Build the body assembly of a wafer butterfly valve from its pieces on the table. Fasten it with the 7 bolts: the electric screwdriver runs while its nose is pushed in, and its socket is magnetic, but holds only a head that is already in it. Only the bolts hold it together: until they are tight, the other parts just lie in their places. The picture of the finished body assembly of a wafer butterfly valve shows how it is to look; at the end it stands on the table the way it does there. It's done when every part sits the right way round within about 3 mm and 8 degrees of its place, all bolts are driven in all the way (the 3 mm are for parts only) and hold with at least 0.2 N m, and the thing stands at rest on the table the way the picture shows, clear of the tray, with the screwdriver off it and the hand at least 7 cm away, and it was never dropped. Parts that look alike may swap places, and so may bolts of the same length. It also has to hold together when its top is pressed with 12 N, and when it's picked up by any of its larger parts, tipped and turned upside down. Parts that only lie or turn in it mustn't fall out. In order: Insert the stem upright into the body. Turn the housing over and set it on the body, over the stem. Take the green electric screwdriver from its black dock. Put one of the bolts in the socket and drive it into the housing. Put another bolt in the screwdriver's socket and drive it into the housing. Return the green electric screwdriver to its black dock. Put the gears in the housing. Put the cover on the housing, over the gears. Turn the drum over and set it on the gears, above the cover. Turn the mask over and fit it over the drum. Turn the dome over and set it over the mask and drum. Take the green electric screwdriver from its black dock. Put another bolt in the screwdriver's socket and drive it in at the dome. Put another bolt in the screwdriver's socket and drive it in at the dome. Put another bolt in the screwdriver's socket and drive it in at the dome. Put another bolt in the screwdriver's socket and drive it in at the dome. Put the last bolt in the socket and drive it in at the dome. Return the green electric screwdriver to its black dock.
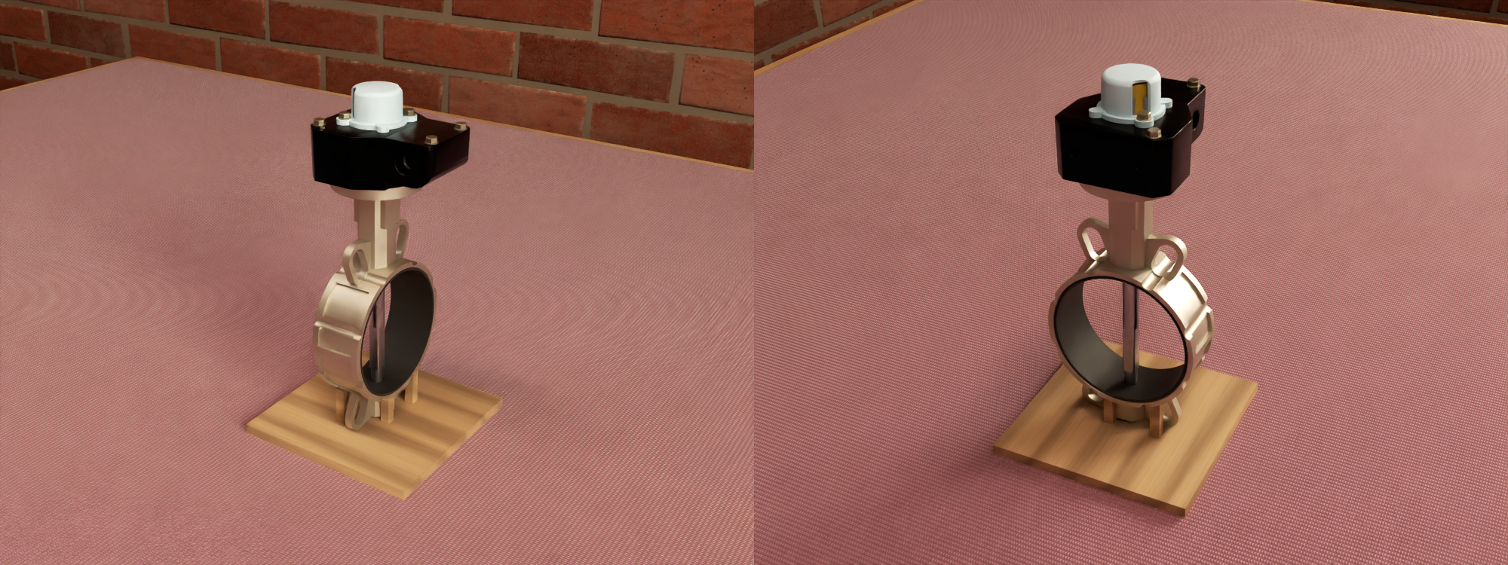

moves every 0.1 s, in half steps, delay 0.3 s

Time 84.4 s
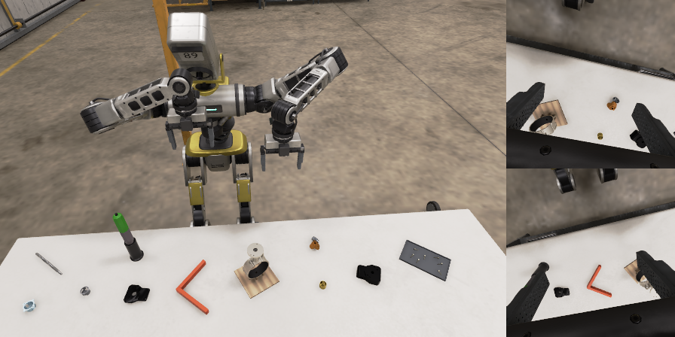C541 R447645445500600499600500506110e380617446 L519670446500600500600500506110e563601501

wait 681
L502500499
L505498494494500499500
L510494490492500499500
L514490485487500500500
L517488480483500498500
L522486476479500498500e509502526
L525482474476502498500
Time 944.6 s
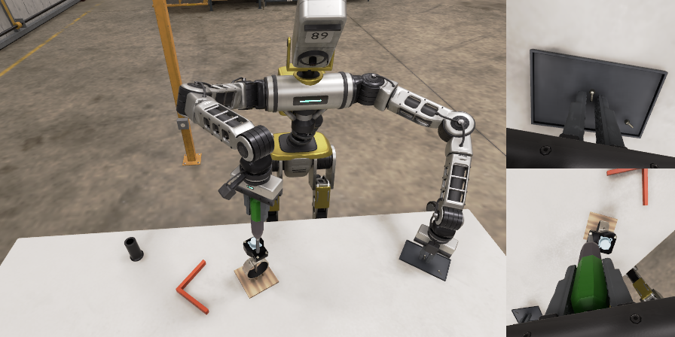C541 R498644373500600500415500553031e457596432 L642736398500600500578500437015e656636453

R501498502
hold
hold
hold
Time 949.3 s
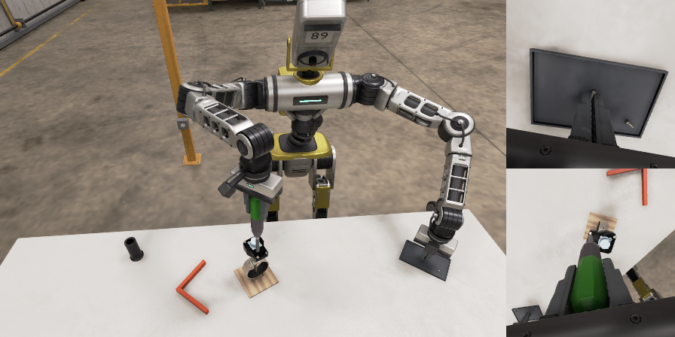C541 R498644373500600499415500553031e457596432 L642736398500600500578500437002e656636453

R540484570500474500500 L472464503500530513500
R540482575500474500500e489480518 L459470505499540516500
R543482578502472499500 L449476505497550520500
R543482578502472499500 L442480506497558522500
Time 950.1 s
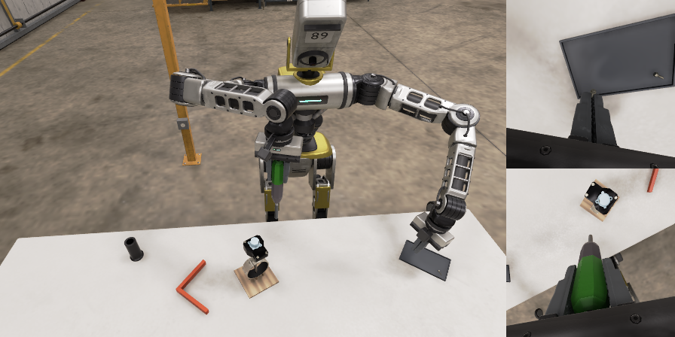C541 R513638400500600499402500521031e452591438 L629724399484599501543508410002e659632457

R512508523500492500500 L440482507482558526500
R507510512500496500500 L440480507479558525500
R504506505 L440480507476556525500
L439480508476554525500
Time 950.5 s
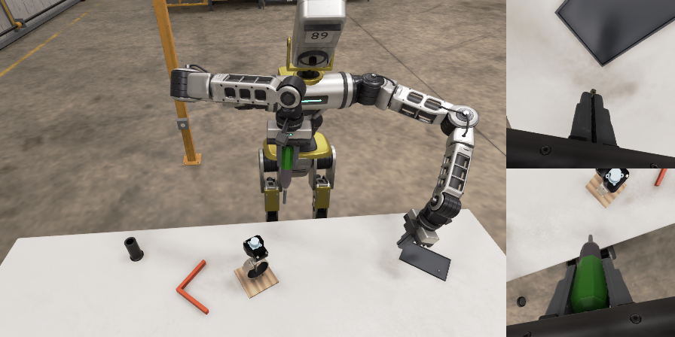C541 R520637412500600499400500506031e453589438 L616719401467594503498503400002e660634457

L439478508475552526500
L440478507470552527500
L440478507467550527500
L440478507466548528500
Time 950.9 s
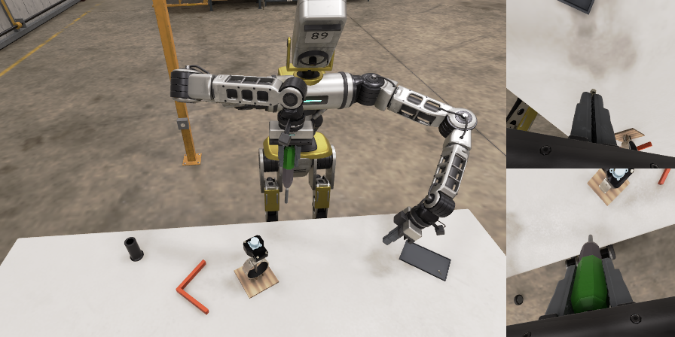C541 R521639414500600499400500504031e453589438 L603715402452587505458482411002e659637458

L440478507463548527500
L442480508462546526500
L442478508460544527500
L442478508459542528500e489520496
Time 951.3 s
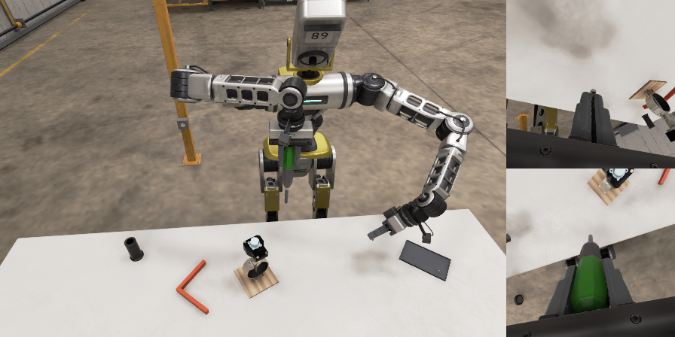C541 R521639414500600499400500504031e453589438 L588709404435576507434449445002e658642458

L440478507457540529500
L442478506454538529500
L445478506453536527500
L443478507451534529500
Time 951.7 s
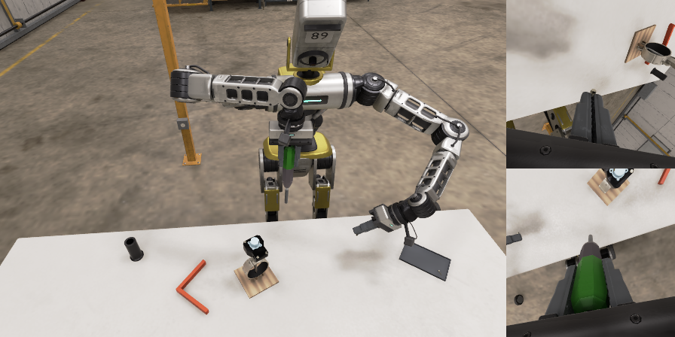C541 R521639414500600499400500504031e453589438 L576705406425565508434427481002e656646457

L443478507450532530500
L443476507450528530500
L442476508449526528500
L442476508447524529500
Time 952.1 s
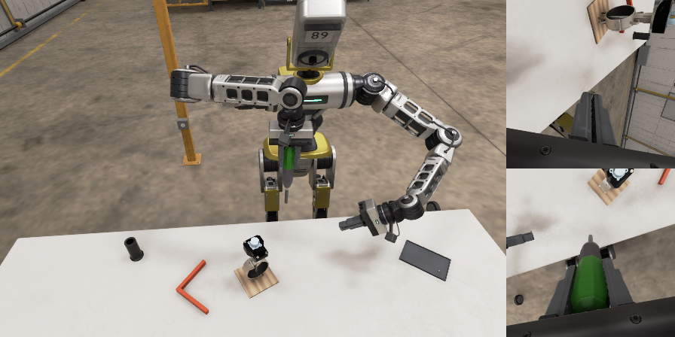C541 R521639414500600499400500504031e453589438 L564700407415551510452416526002e653652456

L443476507445522531500
L443476507444520529500
L443476507444516529500
L445476506444514529500
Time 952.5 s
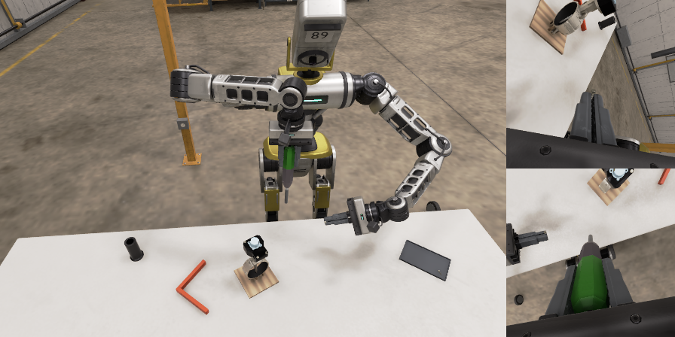C541 R521639414500600499400500504031e453589438 L551695409407536511480427565002e648661456

L445478506444510529500
L446478508446508528500
L449482508455506523500
L452486506464504519500
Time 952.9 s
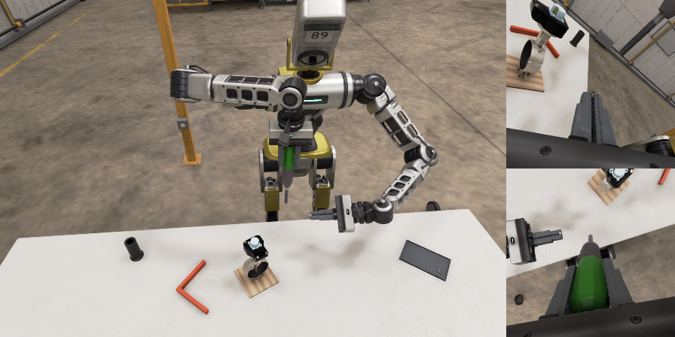C541 R521639414500600499400500504031e453589438 L537689410402517512505464593002e638673457

L458492504477502512500
L464496505486500505500
L471498504
L478498504
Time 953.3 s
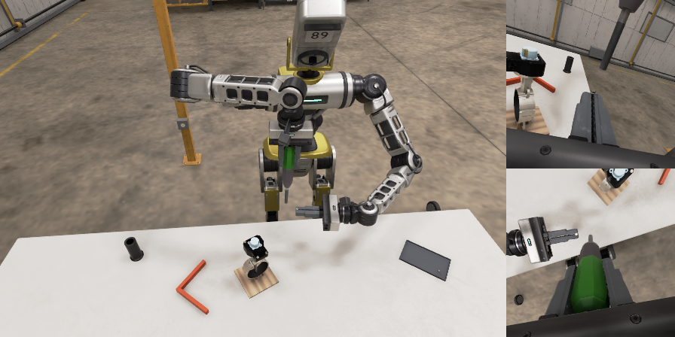C541 R521639414500600499400500504031e453589438 L527686411401505512511494599002e630678458

L487500502
hold
hold
hold
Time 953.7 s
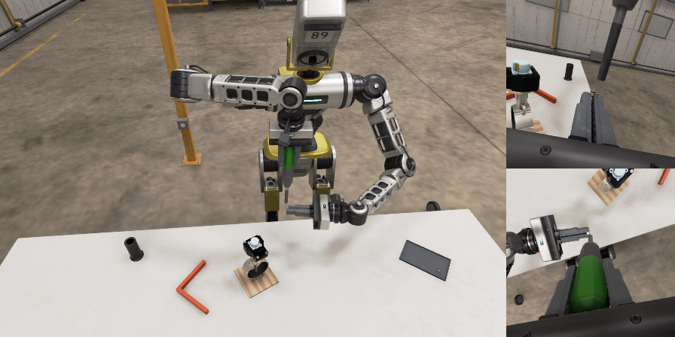C541 R521639414500600499400500504031e453589438 L520685412401504512512500599002e626680457

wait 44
R500498500
R500502497
R501508494
R501510494
R499508496 L500498500
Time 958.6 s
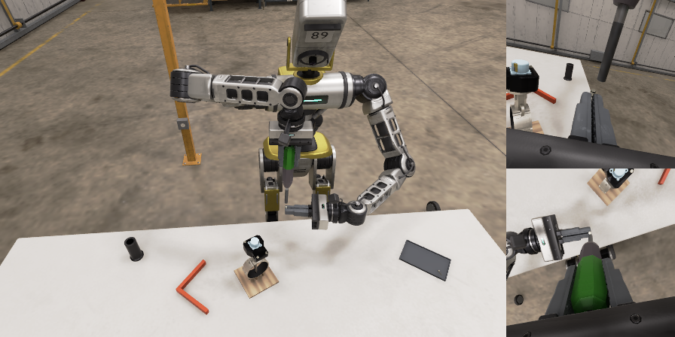C541 R521639414500600499400500504030e453589438 L520685412401504511512500599002e626680457

R500508497
R502508499
R500506500
R500506500
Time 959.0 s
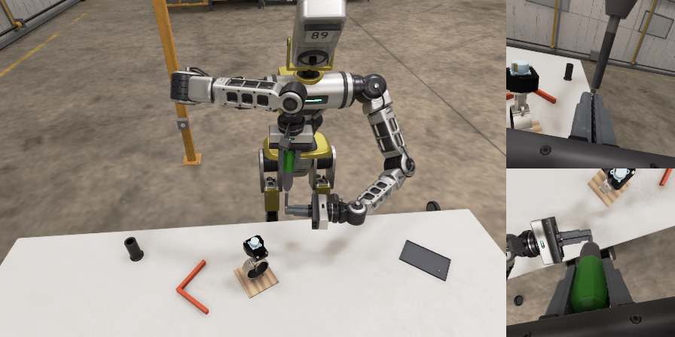C541 R521642413500600499400500504030e453590437 L520685412401504512512500599002e626680457

R500508500
R500510500
R500510500
R498510501
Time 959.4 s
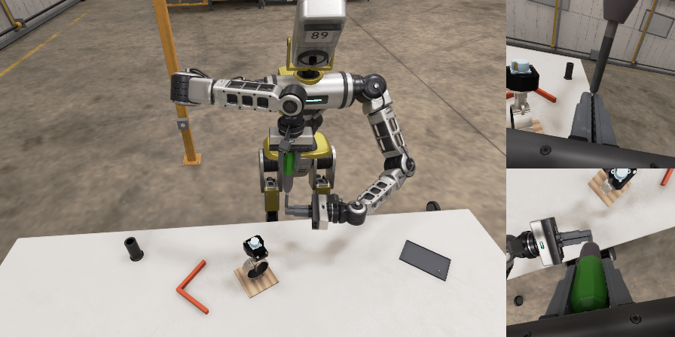C541 R521643412500600499400500504030e453591437 L520686412401505511511500599002e626680457

R498510501
hold
R500506500
R500504500
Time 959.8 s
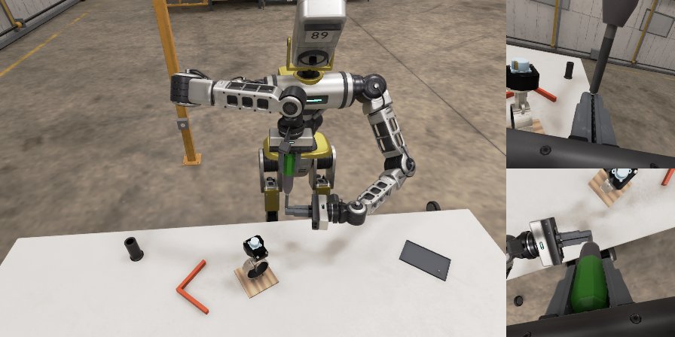C541 R521644413501600499400501504030e453591437 L520686412401505511511500599002e626680457

R500500500
R498498501
R500496503
R500496503
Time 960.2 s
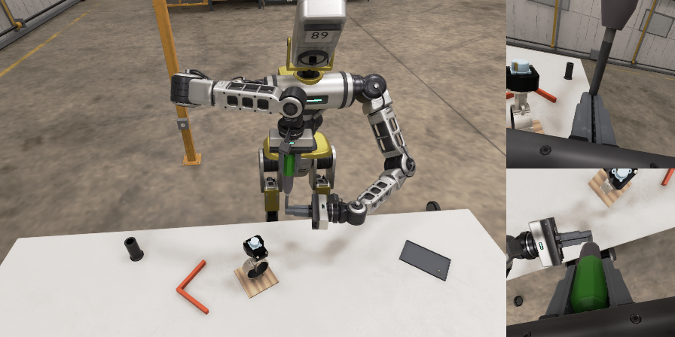C541 R521644412500600499400500504030e453591437 L520685412401505512512500599002e626679457

hold
R500498500
hold
hold
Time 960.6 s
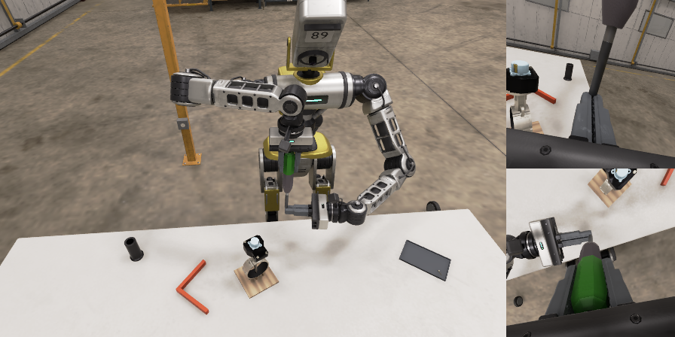C541 R521643413500600499400500504030e453591437 L520685412401504512512500599001e626680457

hold
hold
hold
hold
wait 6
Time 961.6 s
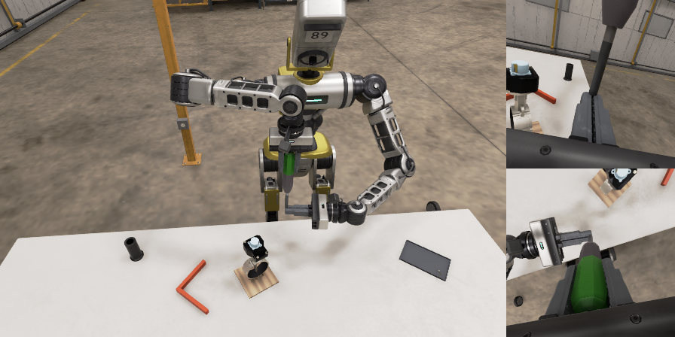C541 R521643413500600499400500504030e453591437 L520685412401504512512500599001e626680457

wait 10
L500502500500500500514
L500502500500500500508
L500500500500500500504
R500496500
R500494500
R500488500
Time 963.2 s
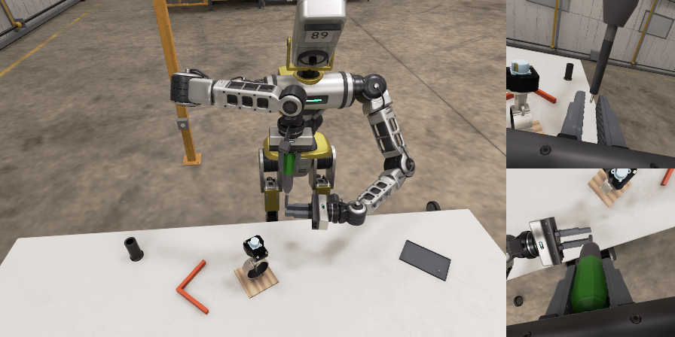C541 R521643413500600499400500504030e453591437 L520685412401504511511500599015e626680457

R500484500e502488506
R501480502
R501478502
R500484500
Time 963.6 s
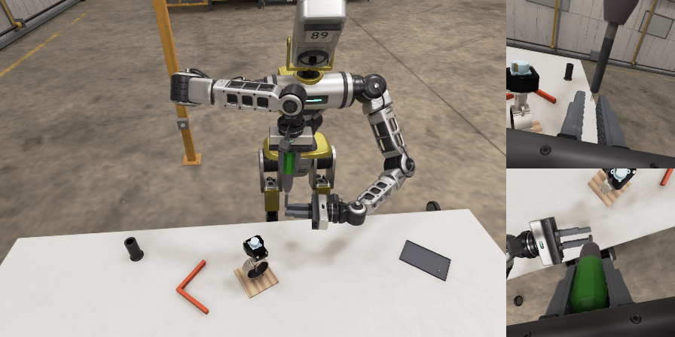C541 R521642413500600499400500504030e453591437 L520685412401504511511500599016e626680457

hold
hold
hold
hold
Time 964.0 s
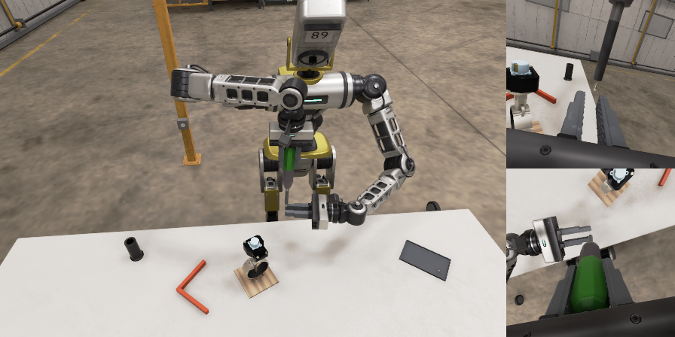C541 R521639413500600499400500504030e453589438 L520685412401504511511500599016e626680457

hold
hold
hold
hold
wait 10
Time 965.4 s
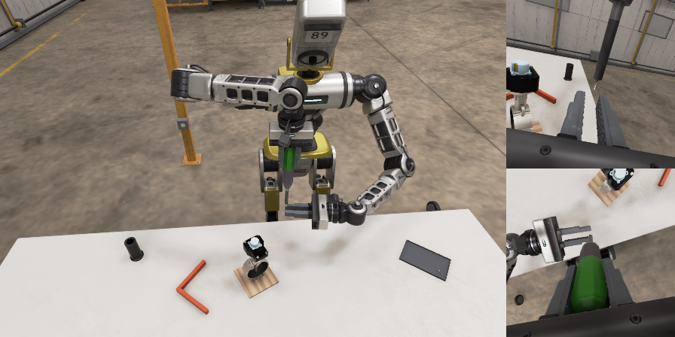C541 R521639413500600499400500504030e453589438 L520685412401504511511500599016e626680457

hold
hold
hold
hold
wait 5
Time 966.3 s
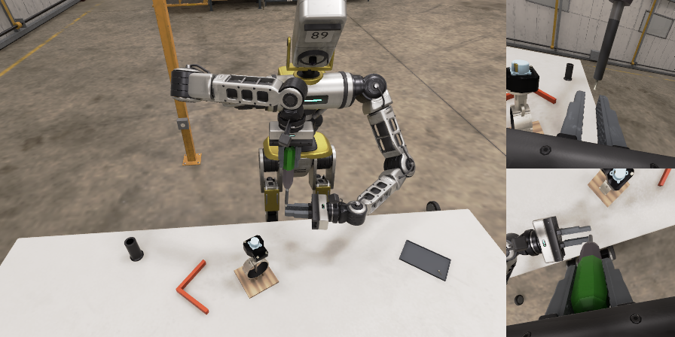C541 R521639413500600499400500504030e453589438 L520685412401504511511500599016e626680457

hold
hold
hold
hold
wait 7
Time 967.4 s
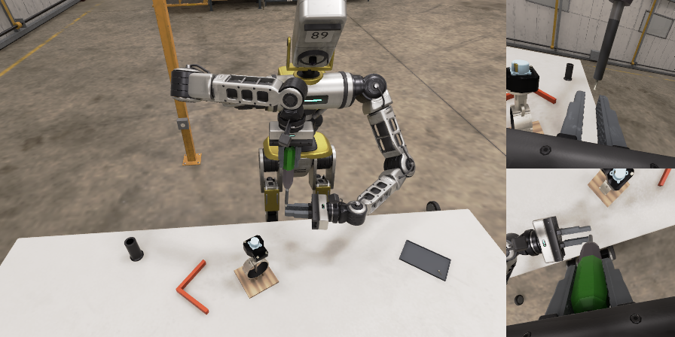C541 R521639413500600499400500504030e453589438 L520685412401504511511500599016e626680457

hold
hold
hold
hold
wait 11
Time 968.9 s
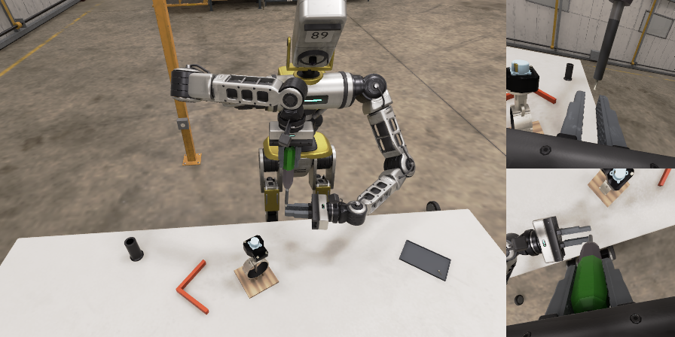C541 R521639413500600499400500504030e453589438 L520685412401504511511500599016e626680457

hold
hold
hold
hold
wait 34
